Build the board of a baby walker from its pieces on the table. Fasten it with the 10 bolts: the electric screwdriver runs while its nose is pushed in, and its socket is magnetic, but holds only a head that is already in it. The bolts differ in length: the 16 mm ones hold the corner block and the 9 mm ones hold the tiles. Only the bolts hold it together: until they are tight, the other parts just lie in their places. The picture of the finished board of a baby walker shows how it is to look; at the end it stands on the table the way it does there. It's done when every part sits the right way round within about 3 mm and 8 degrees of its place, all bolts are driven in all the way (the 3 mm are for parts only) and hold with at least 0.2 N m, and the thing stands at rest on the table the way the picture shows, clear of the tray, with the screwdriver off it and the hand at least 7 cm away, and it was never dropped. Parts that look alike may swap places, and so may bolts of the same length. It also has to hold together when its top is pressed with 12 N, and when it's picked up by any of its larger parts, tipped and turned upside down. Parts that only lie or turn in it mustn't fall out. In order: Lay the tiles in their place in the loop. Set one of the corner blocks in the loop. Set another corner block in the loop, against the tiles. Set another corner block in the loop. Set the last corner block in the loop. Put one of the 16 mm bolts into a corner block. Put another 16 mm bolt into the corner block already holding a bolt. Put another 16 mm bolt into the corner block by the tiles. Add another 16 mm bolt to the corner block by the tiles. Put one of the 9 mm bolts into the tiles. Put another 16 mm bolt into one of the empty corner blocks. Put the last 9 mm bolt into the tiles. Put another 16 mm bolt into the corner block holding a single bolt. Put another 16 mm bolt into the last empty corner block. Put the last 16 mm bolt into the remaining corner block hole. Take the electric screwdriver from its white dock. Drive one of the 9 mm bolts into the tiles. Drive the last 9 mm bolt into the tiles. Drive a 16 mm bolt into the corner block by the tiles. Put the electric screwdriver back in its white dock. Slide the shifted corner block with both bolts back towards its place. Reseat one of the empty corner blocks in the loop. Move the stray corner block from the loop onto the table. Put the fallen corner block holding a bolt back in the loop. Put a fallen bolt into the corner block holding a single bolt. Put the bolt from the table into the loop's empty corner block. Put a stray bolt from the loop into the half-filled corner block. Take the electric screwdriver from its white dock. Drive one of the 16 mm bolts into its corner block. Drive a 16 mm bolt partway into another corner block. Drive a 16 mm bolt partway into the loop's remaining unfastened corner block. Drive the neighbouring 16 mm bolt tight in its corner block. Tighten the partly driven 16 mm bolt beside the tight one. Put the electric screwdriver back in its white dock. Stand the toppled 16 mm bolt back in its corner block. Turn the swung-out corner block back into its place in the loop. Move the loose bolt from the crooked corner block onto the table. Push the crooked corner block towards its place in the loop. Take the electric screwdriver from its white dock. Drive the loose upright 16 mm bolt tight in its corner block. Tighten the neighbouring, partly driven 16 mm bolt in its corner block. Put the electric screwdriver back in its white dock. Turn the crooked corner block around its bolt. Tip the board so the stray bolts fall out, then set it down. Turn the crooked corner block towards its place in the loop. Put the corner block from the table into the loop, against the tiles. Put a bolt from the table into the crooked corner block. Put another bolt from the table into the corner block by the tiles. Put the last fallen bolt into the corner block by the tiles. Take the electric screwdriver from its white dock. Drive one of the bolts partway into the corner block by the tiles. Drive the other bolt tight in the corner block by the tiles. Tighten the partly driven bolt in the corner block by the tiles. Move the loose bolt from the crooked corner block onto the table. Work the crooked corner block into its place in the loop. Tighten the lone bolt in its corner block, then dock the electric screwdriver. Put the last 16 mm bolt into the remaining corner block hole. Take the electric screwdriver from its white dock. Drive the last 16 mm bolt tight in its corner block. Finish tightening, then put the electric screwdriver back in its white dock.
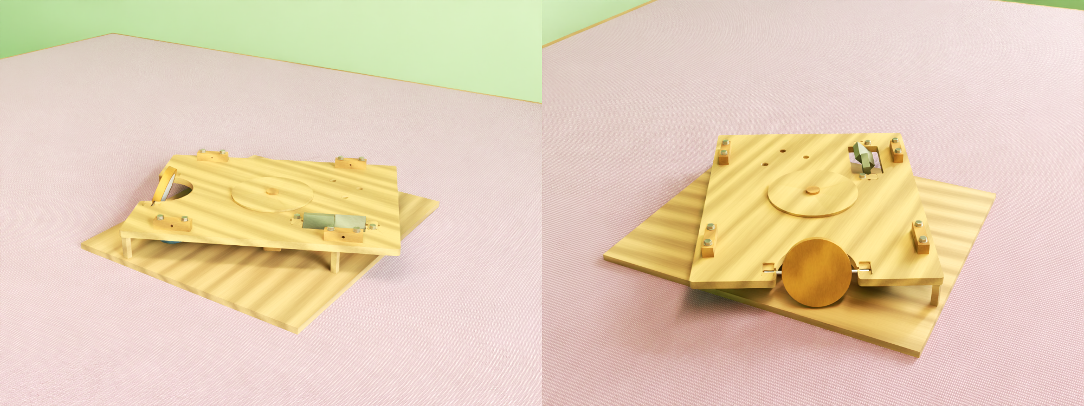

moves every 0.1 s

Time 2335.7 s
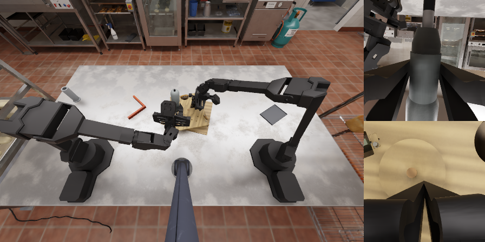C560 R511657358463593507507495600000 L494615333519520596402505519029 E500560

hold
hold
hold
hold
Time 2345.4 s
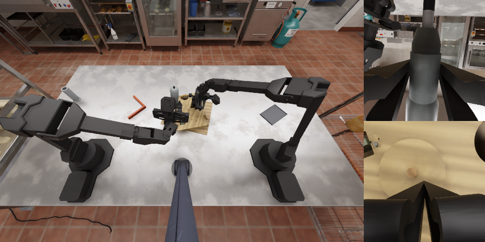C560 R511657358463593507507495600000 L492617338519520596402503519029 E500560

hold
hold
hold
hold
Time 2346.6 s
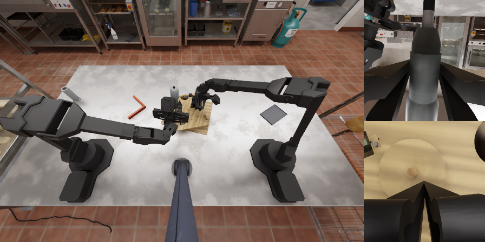C560 R511657358463593507507495600000 L492617338519520596402503519029 E500560

hold
hold
hold
hold
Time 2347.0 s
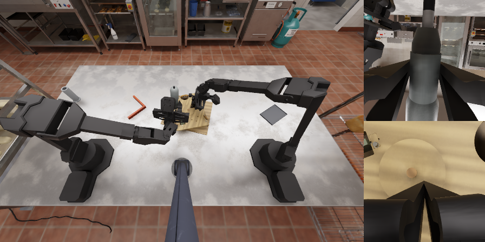C560 R511657358463593507507495600000 L492617338519520596402503519029 E500560

hold
hold
hold
hold
L501487498503504497500
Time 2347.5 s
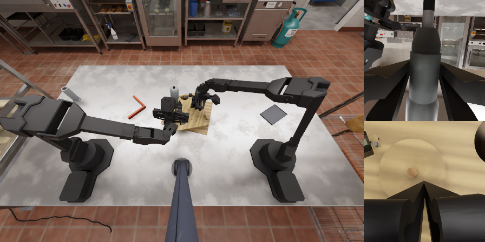C560 R511657358463593507507495600000 L492617338519520596402503519029 E500560

L501483495505509496500
L502482492506513496500
L502478491506514496500
L502478492505512496500
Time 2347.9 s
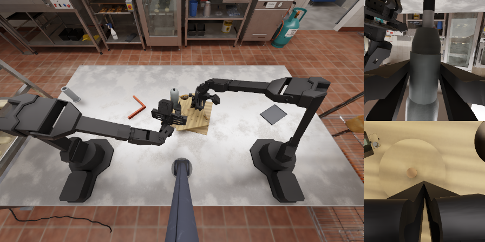C560 R511657358463593507507495600000 L493617337530516594405501530029 E500560

L502480494504509496500
L502485496503506497500
L503490497503504498500
L503492497
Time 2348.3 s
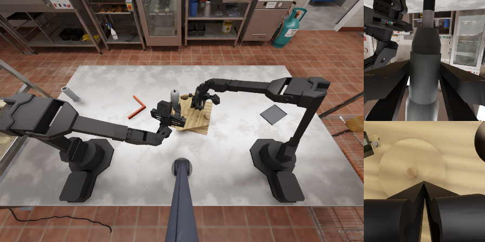C560 R511657358463593507507495600000 L493618336535515593406500535029 E500560

L503492498502501498500
L502494498
L502495499
L501495500
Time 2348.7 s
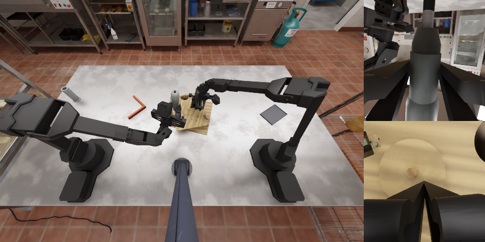C560 R511657358463593507507495600000 L494618335535515592407500536029 E500560

L500495501
hold
hold
hold
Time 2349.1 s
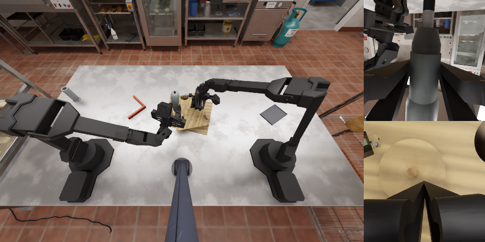C560 R511657358463593507507495600000 L494619335535515592407500536029 E500560

hold
hold
hold
hold
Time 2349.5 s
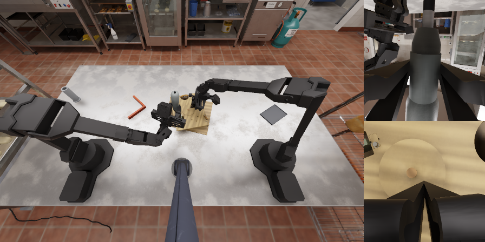C560 R511657358463593507507495600000 L494619335535515592407500536029 E500560

hold
hold
hold
hold
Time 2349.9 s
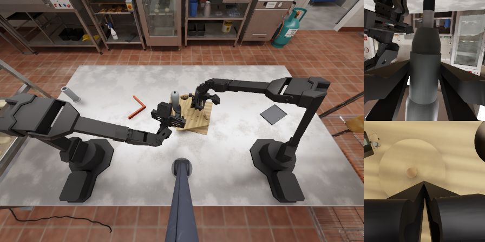C560 R511657358463593507507495600000 L494619335535515592407500536029 E500560

hold
hold
hold
hold
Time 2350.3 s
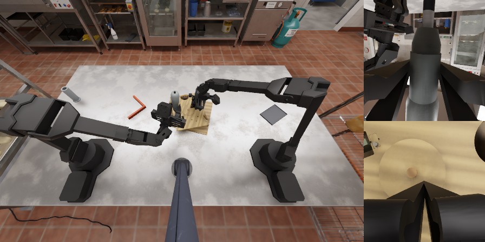C560 R511657358463593507507495600000 L494619335535515592407500536029 E500560

hold
L501492501
hold
hold
hold
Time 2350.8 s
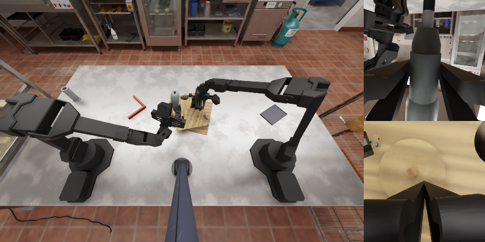C560 R511657358463593507507495600000 L494619335535515592407500536029 E500560

hold
hold
hold
hold
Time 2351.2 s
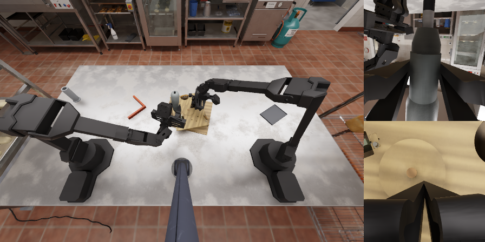C560 R511657358463593507507495600000 L494619335535515592407500536029 E500560

hold
hold
hold
hold
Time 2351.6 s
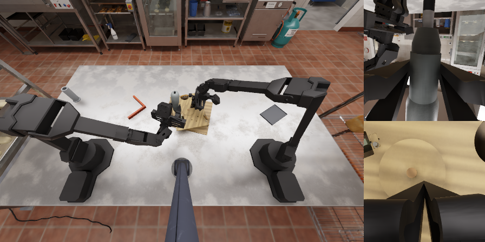C560 R511657358463593507507495600000 L494619335535515592407500536029 E500560

hold
hold
hold
hold
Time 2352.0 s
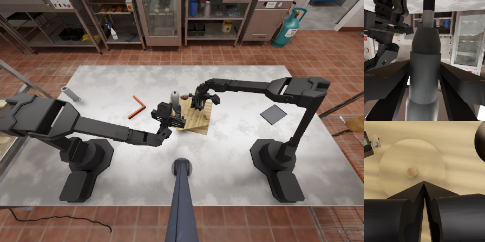C560 R511657358463593507507495600000 L494619335535515592407500536029 E500560

hold
hold
hold
hold
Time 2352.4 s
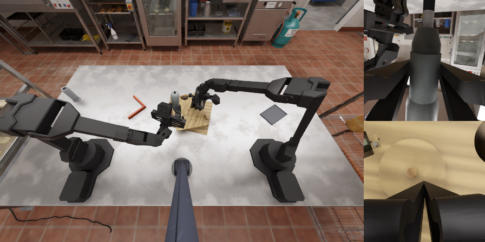C560 R511657358463593507507495600000 L494619335535515592407500536029 E500560

hold
hold
hold
hold
hold
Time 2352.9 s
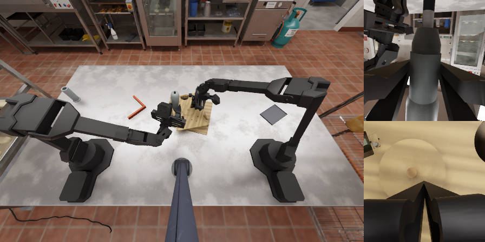C560 R511657358463593507507495600000 L494619335535515592407500536029 E500560

hold
hold
L501492501
L501493501
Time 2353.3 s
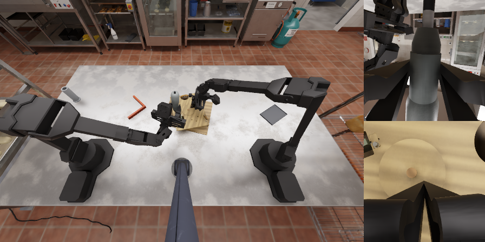C560 R511657358463593507507495600000 L494619335535515592407500536029 E500560

L501494501
L501495501
L500495501
L500496501
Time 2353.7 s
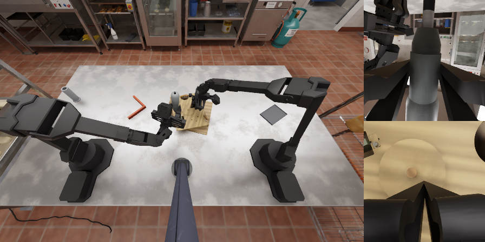C560 R511657358463593507507495600000 L494620335536515592407500536029 E500560

L500496501
hold
hold
hold
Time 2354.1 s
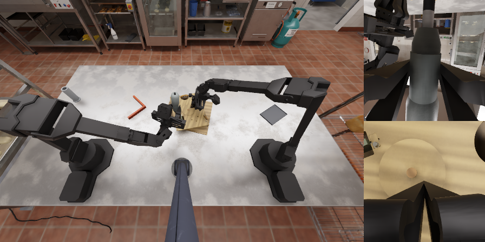C560 R511657358463593507507495600000 L494621335536515592407500536029 E500560

hold
hold
hold
hold
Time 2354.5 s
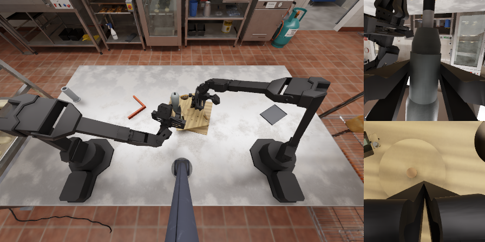C560 R511657358463593507507495600000 L494621335536515592407500536029 E500560

hold
hold
hold
hold
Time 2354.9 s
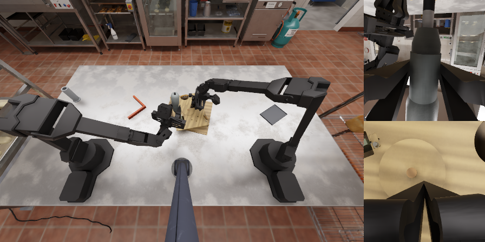C560 R511657358463593507507495600000 L494621335536515592407500536029 E500560

hold
hold
hold
hold
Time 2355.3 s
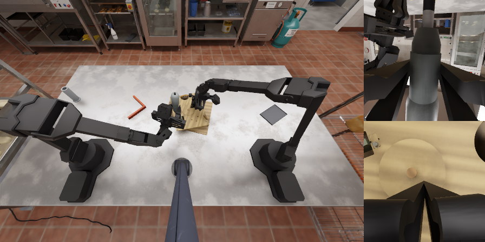C560 R511657358463593507507495600000 L494621335536515592407500536029 E500560

hold
L501493501
hold
L501494502
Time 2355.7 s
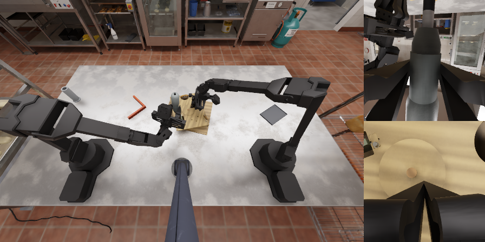C560 R511657358463593507507495600000 L494622335536515592407500536029 E500560

hold
hold
L500493501
L500493501
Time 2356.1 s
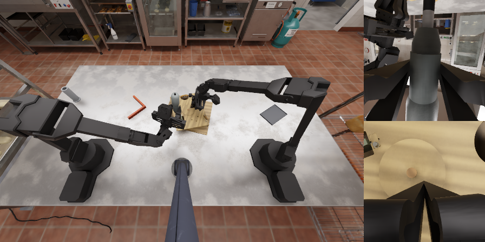C560 R511657358463593507507495600000 L494622335536515592407500536029 E500560

L500494501
hold
hold
L501493501
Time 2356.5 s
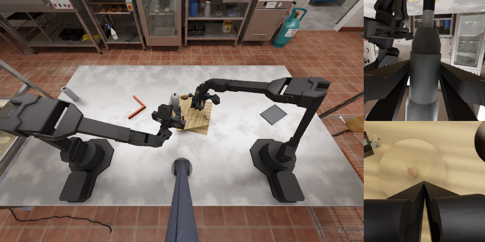C560 R511657358463593507507495600000 L493622336535515592407500536029 E500560

hold
hold
hold
hold
hold
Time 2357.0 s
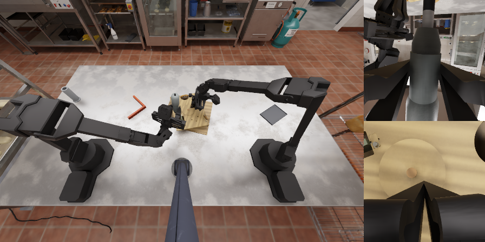C560 R511657358463593507507495600000 L494623336535515592407500536029 E500560

hold
hold
hold
hold
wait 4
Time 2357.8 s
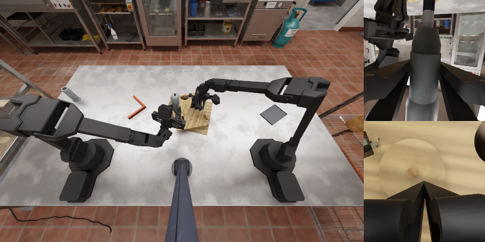C560 R511657358463593507507495600000 L494623336535515592407500536029 E500560

hold
hold
hold
hold
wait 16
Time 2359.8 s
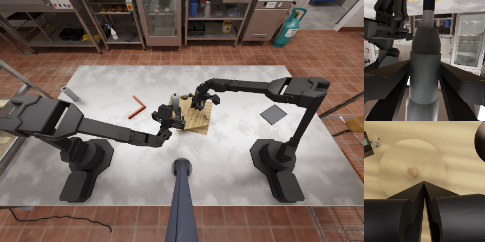C560 R511657358463593507507495600000 L494623336536514592407499536029 E500560

hold
hold
hold
hold
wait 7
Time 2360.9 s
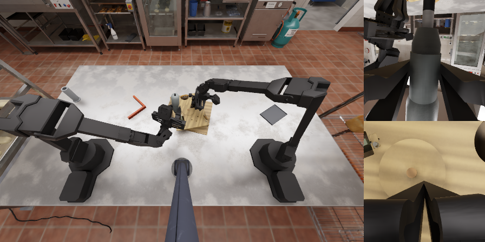C560 R511657358463593507507495600000 L494623336536514592407499536029 E500560

hold
hold
hold
hold
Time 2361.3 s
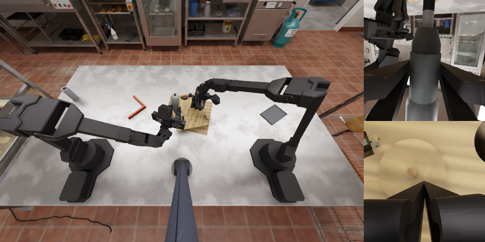C560 R511657358463593507507495600000 L494623336536514592407499536029 E500560

hold
hold
hold
hold
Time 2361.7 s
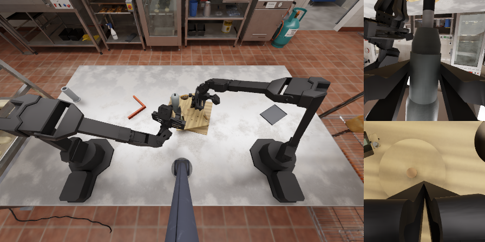C560 R511657358463593507507495600000 L494623335536514592407499536029 E500560

hold
hold
hold
L500489502501500497500
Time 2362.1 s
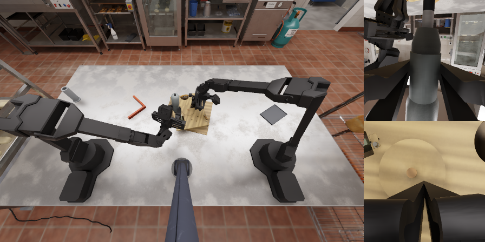C560 R511657358463593507507495600000 L494623335536514592407499536029 E500560

L500484502500500496500
L500482503499500495500
L501481504497500495500
L501481506496500494500
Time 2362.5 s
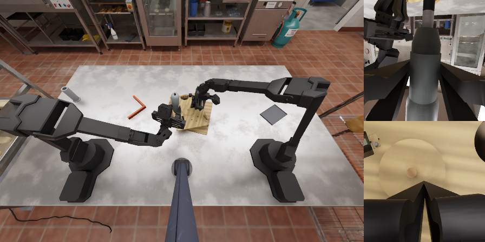C560 R511657358463593507507495600000 L493623336536516592407500536029 E500560

L501481506496500494500
L501481505497500494500
L501481505497500494500
L500486503498500496500
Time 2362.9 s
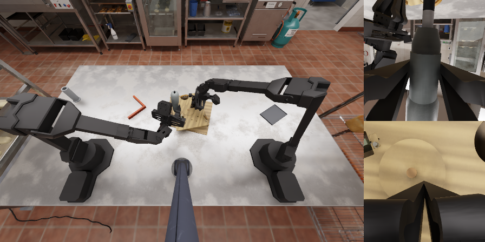C560 R511657358463593507507495600000 L493623338535520591407503536029 E500560

L499494502499500498500
L499500501500500500500
L498503501
L498506501499500501500
L498508501
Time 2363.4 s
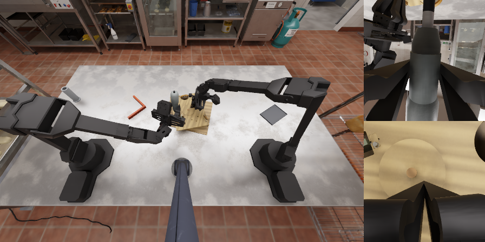C560 R511657358463593507507495600000 L493623338536520591407503536029 E500560

L498509501
hold
L498508500
hold
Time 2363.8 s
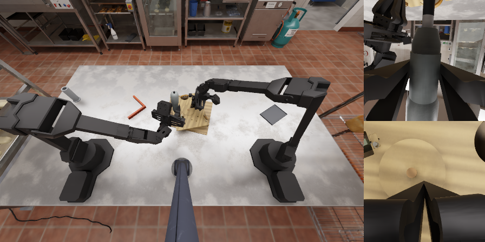C560 R511657358463593507507495600000 L493624338536520591407503536029 E500560

L498507499
L498507499
hold
hold
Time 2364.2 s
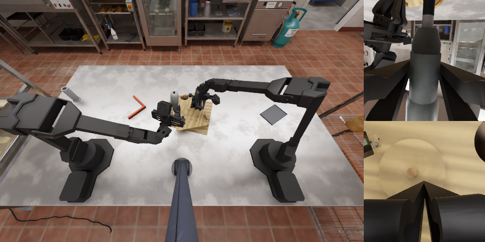C560 R511657358463593507507495600000 L493624338536520591407503536029 E500560

hold
L498507499
hold
L498508499
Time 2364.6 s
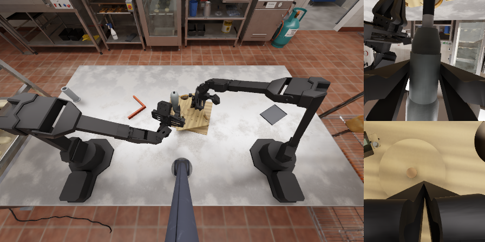C560 R511657358463593507507495600000 L493624338536520591407503536029 E500560

hold
hold
hold
hold
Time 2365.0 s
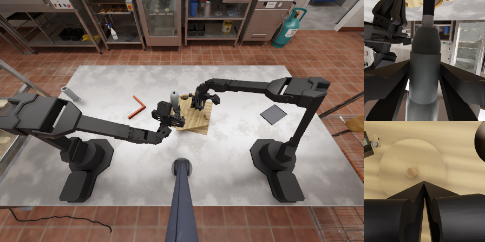C560 R511657358463593507507495600000 L493624338536520591407503536029 E500560

hold
hold
L498507500
hold
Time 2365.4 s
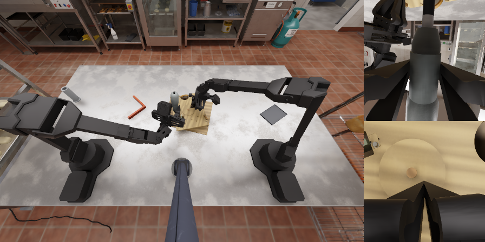C560 R511657358463593507507495600000 L493624338536520591407503536029 E500560

hold
L499507500
hold
hold
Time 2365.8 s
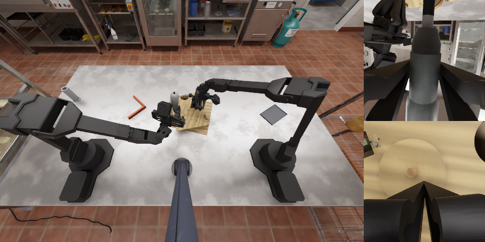C560 R511657358463593507507495600000 L493625338536520591407503536029 E500560

hold
hold
L498506500
hold
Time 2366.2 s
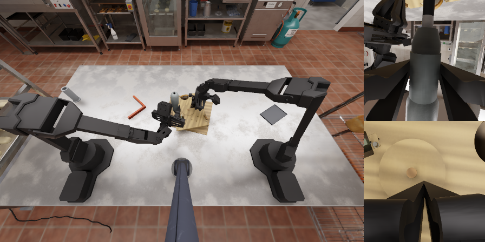C560 R511657358463593507507495600000 L493625338536520591407503536029 E500560

hold
hold
hold
L498507500
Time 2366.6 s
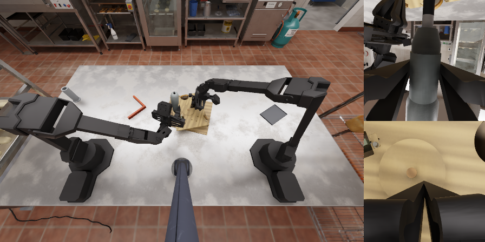C560 R511657358463593507507495600000 L493625338536520591407503536029 E500560

hold
hold
L498507501
hold
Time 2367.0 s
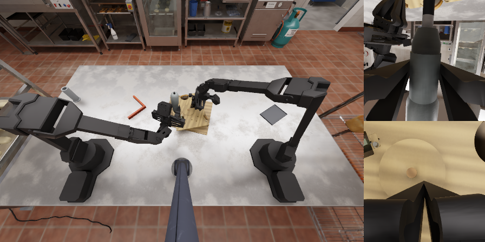C560 R511657358463593507507495600000 L493625338536520591407503536029 E500560

L498507501
hold
L498507501
L497507501
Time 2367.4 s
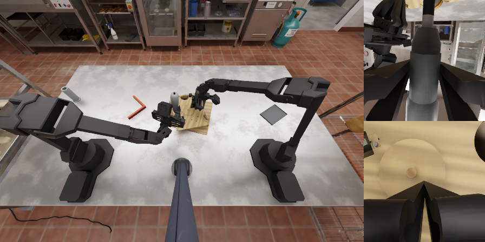C560 R511657358463593507507495600000 L493625338536520591407503536029 E500560

hold
hold
hold
hold
